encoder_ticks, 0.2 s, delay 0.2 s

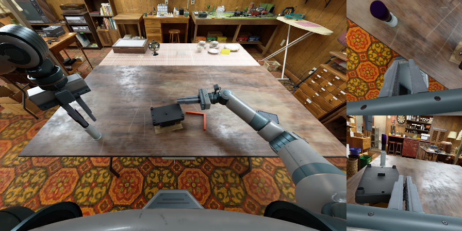R joints 45 37 -51 88 -47 54 -78, 628 -35 905, 1 99 -11, 100 -1 0, 6. L joints 110 68 -92 135 -73 96 -68, 407 331 1008, 0 0 -100, 70 -71 0, 22. Torso joints 645. Base. Head 0 50. Camera 132 1 1365, 64 0 -77, 0 -100 0
2560,2467,1470,3052,1509,2657,1158,6,3300,2826,997,3587,1213,3143,1278,22,645,0,0,2048,2047,2616

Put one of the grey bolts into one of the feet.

2559,2465,1471,3048,1508,2659,1155,0,3300,2826,997,3587,1213,3143,1278,22,645,0,0,2048,2047,2617
